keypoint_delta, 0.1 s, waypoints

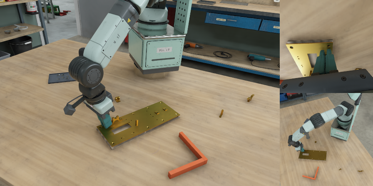R -98 474 554, 18 97 18, -71 0 71, 6. Camera 506, 2 53 85, 100 -4 0

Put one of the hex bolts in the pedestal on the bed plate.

R500501500503500497497500503
